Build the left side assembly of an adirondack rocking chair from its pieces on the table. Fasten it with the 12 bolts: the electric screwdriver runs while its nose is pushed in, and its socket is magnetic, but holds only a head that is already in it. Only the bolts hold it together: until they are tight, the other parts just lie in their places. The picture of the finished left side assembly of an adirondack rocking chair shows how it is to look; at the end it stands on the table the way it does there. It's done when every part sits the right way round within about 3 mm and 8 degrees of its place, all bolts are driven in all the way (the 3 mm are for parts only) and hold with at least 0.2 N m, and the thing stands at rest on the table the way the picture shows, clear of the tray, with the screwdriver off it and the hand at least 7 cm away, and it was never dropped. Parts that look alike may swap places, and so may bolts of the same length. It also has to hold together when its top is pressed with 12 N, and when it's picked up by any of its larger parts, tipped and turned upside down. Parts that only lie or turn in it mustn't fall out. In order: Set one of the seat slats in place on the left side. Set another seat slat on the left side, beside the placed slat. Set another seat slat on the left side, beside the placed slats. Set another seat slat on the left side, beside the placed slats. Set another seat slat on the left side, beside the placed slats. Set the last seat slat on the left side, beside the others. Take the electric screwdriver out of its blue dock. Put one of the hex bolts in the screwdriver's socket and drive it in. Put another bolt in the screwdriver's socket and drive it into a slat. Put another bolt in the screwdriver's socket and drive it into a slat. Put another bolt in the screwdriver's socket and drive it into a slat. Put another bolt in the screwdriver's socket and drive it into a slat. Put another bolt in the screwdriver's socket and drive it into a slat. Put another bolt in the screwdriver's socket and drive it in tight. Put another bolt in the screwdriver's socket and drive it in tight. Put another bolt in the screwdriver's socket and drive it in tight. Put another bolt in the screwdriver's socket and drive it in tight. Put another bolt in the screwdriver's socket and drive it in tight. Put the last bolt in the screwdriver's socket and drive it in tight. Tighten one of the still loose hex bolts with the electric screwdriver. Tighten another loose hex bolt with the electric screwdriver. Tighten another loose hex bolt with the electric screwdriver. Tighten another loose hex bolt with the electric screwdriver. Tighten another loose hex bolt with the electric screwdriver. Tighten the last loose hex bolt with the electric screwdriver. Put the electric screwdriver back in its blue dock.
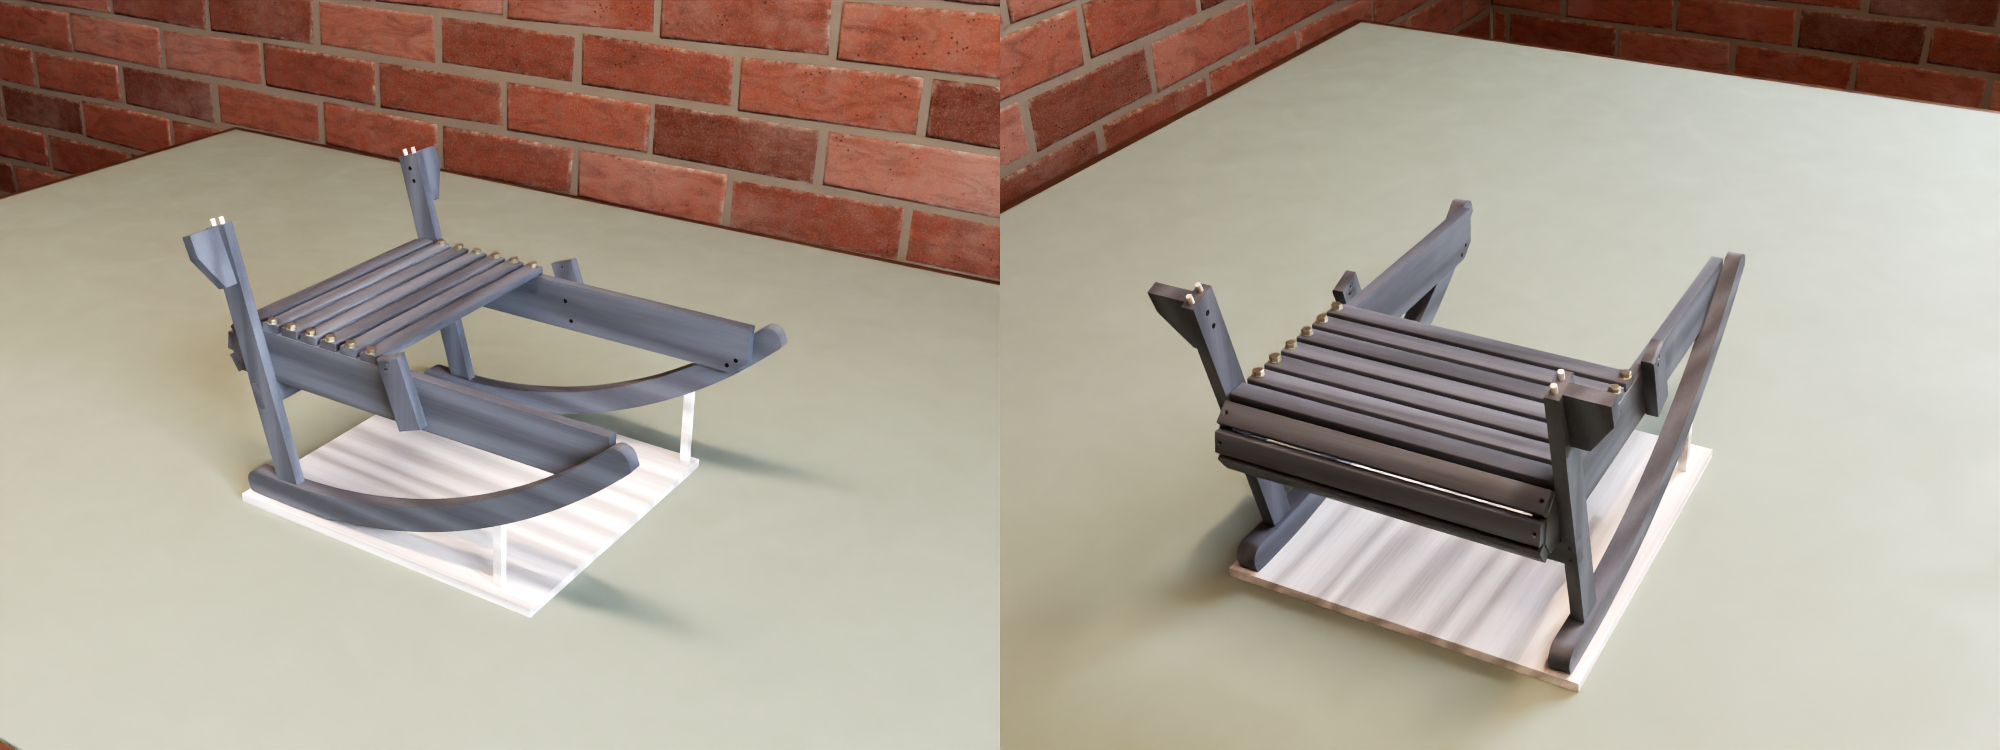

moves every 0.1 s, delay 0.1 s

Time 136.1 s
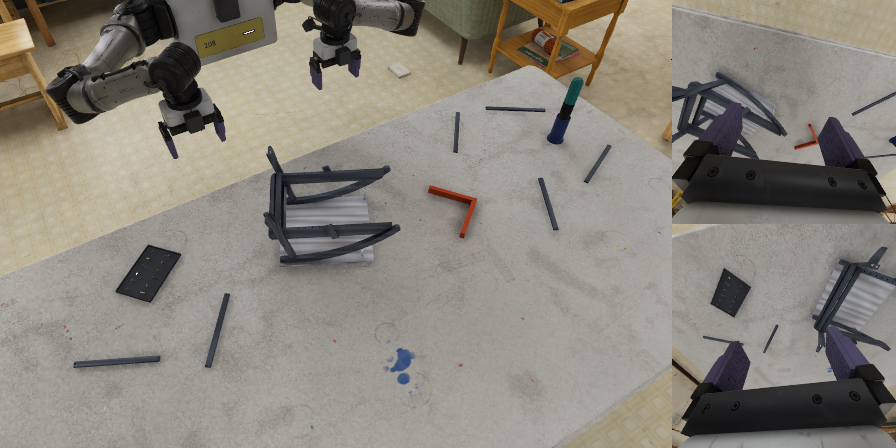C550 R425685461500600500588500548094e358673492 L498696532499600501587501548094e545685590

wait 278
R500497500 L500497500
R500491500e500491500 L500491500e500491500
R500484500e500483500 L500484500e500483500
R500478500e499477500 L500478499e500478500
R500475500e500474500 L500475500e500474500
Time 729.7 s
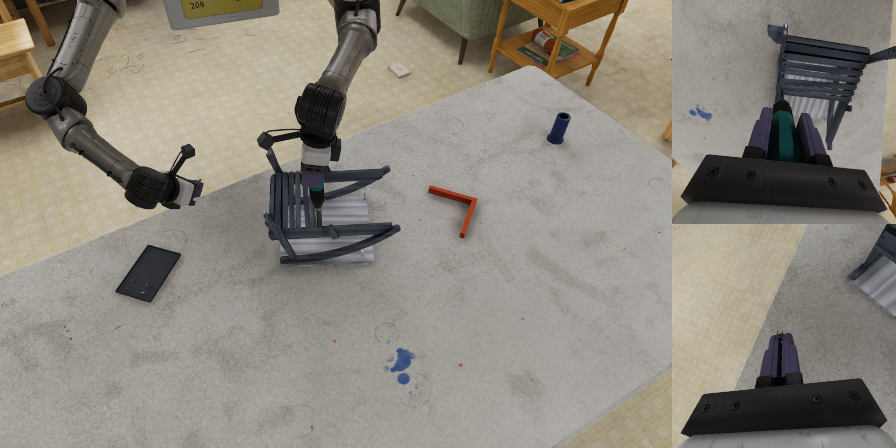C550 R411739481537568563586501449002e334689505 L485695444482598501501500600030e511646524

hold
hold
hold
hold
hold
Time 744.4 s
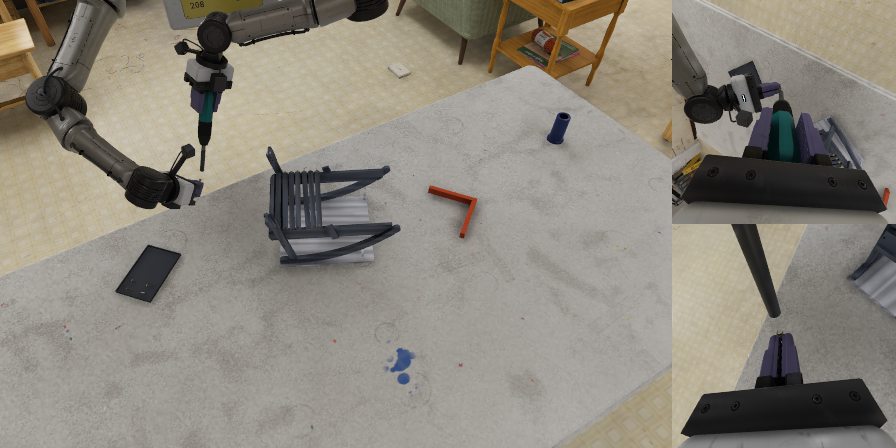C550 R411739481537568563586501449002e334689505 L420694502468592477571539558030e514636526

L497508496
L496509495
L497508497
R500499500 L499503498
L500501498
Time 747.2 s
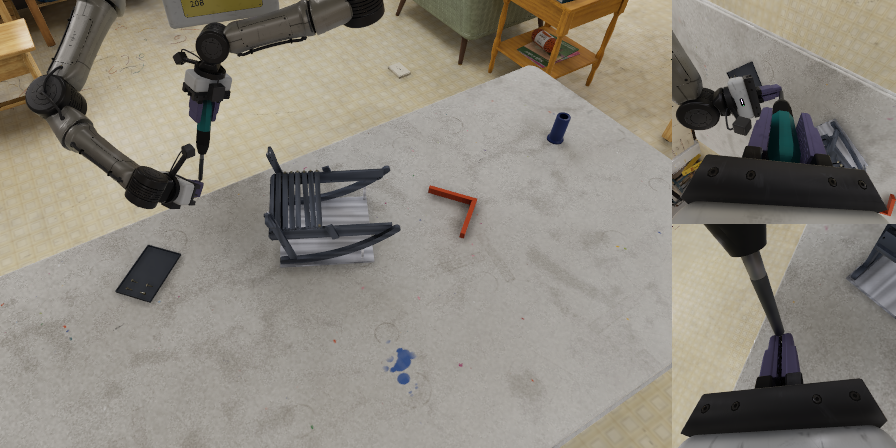C550 R411739481537569563586501449002e335688505 L418698500468592477571539558030e512638525

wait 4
L500500500500498501500
L499500500501496501500
hold
L500500499500500500500
L501500500499503499500
L501500500498506498500
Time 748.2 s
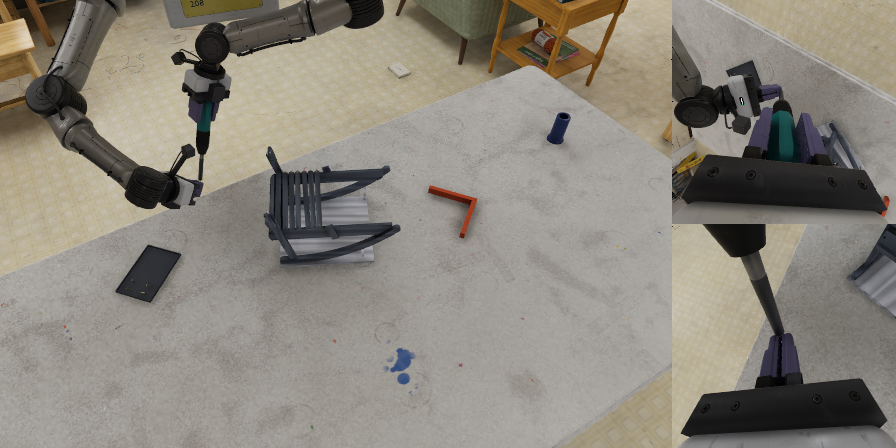C550 R411739481537569563586501449002e335688505 L418698500468592477569539560030e512639525

L501500500498507497500
L500499500499506497500
hold
hold
hold
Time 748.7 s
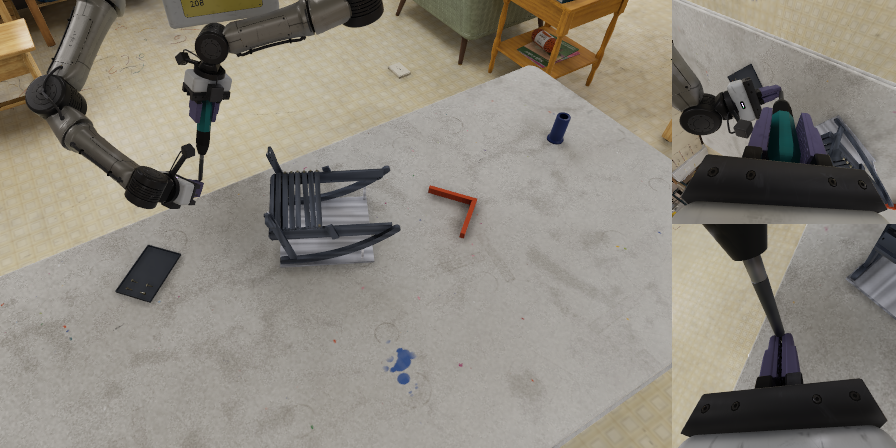C550 R411739481537568563586501449002e335688505 L418699500469593478576538553030e511638525

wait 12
R500501500500500500514
hold
hold
hold
hold
hold
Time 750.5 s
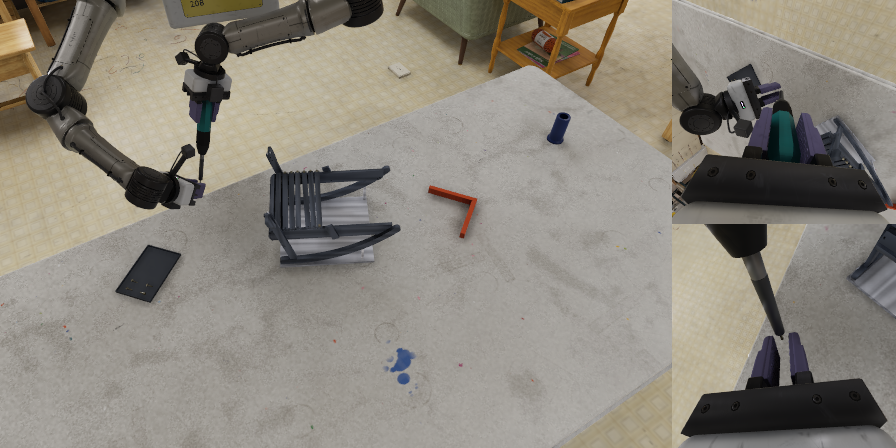C550 R411739481537568563586501449016e335688505 L419699500470593478576538553030e511638525

hold
hold
hold
hold
hold
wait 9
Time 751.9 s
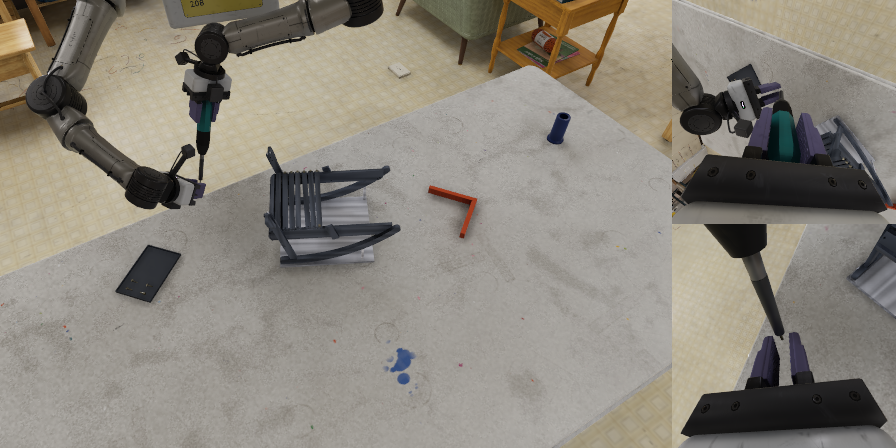C550 R411739481537568563586501449016e335688505 L418699500470593478576538553030e511638525

hold
hold
hold
hold
hold
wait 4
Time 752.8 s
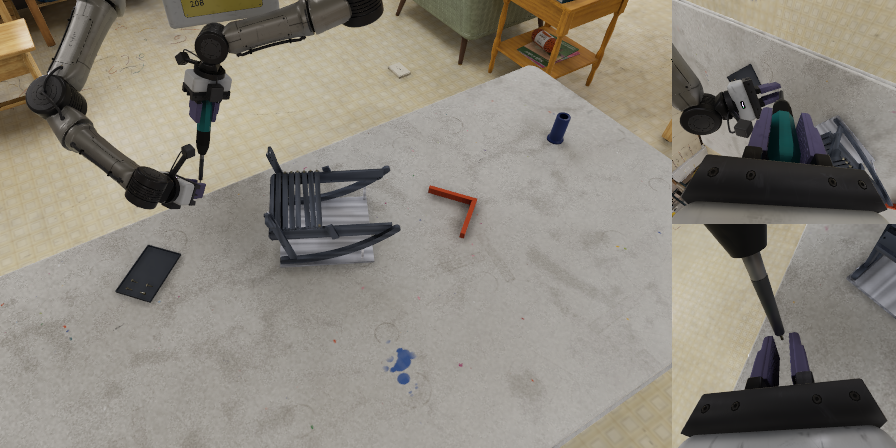C550 R411739481537568563586501449016e335688505 L419699500470593478576538553030e511638525

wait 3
R500499499 L500498500
R499499498 L501497501
R497497495499500500500 L502494501
R494495490498498500500 L504491501500499500500
R492494485497495499497 L508489497501497500500
R491495480495492498500 L514487492502495500500
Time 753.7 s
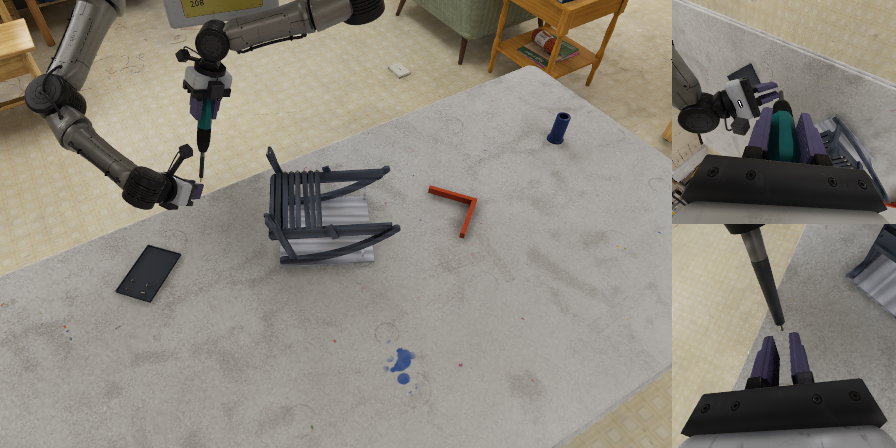C550 R409737478536569562587500450016e335687504 L420696500470593478576537554030e513636526

R489499476492487497500 L521487485504492500500
R488503473488481495497 L528487478505489500500
R488506473485477494500 L533488472506486499500
R488508474485476495500 L536489468507484499500
R488509475485476495500 L537490466508484500500
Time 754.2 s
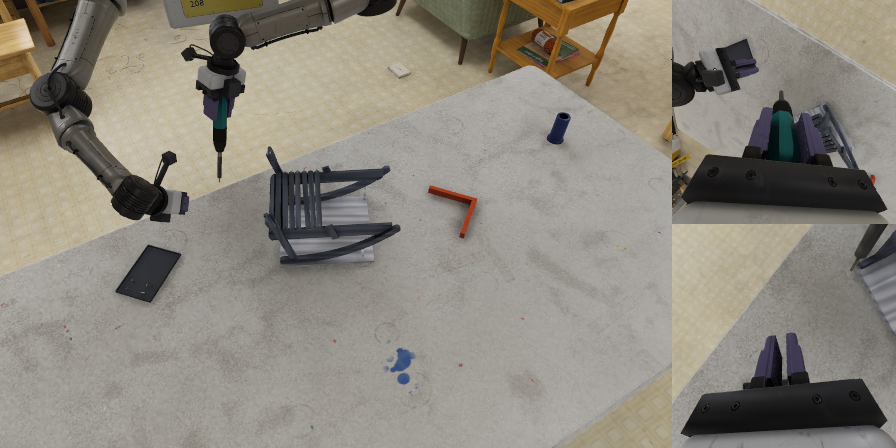C550 R402738465523579557597485482010e343683500 L434690489475595482563530571030e521634529

R488509474484476494500 L538489466508484500500
R489509473484475494500 L537490467507484499500e505495503
R489510473483474494503 L536491468506485499500
R491510473483474494500 L537492468506485499500
R492509474484475494500 L537493468507485499500
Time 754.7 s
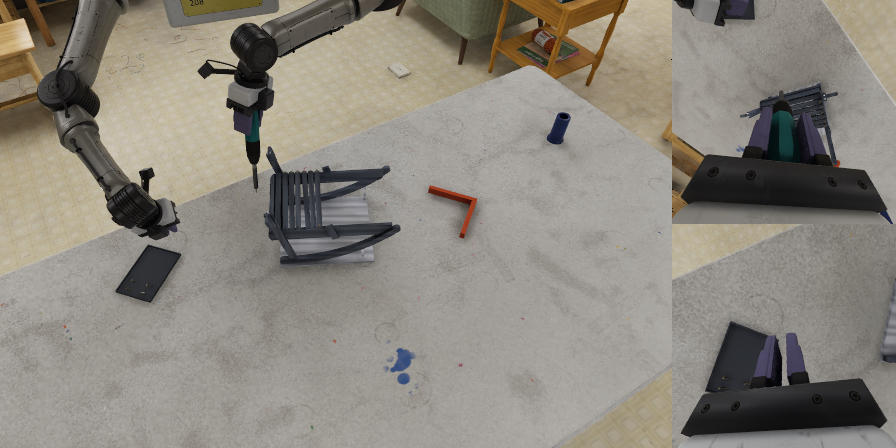C550 R396743450509592538591477535010e348680498 L454685471480597490539518590030e524633531

R491508473484475494500 L537492467507485499500
R490509473484475494497 L536492466507485500500
R490510473484475494500 L535495468506486500500
R491510473484475494500e497499499 L532500471505488499500
R492511475485476494500 L526505476505490499500
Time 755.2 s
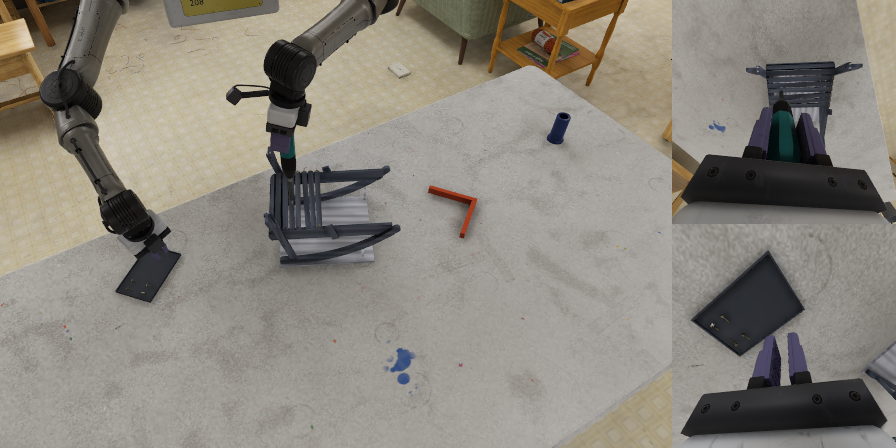C550 R391748435507599514561485578013e349680497 L474682453481598498513504599030e518636528

R493513478486479495500 L519508482504492499500
R494516483489484496500 L512509489502495499500
R496517488492488497500 L506509495
R499514492495492498500 L502507498
R500511496
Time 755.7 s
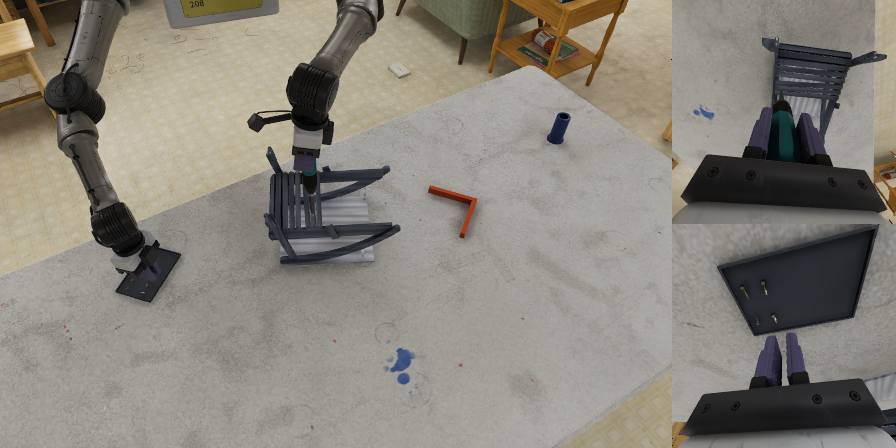C550 R388756426513599497531499595010e352684498 L482687447482598502503499600030e512640525

R500507498499499499503
R500503500
hold
hold
R501500499500500500497
